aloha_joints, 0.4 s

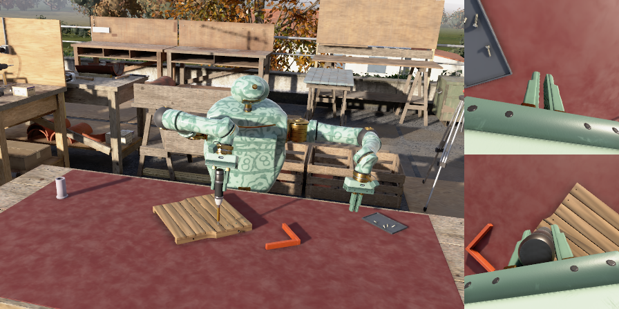R joints 133 24 -103 87 -121 101 -134, 648 -124 193, 36 -10 -93, -26 -97 0, 32. L joints 110 77 -91 102 125 -99 -120, 527 417 60, 9 -12 -99, 9 -99 13, 9. Torso joints 150. Base. Camera 2092 -129 826, -94 3 -33, 2 100 3
[1.915, 1.335, -1.595, 1.772, 2.174, -1.722, -2.092, 0.08, 2.315, 0.416, -1.792, 1.523, -2.106, 1.766, -2.339, 0.29, 0.150, 0.000, 0.000, 0.000]

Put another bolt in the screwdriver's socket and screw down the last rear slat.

[1.894, 1.323, -1.602, 1.560, 2.159, -1.842, -2.055, 0.09, 2.318, 0.417, -1.792, 1.524, -2.105, 1.768, -2.340, 0.00, 0.150, 0.000, 0.000, 0.000]
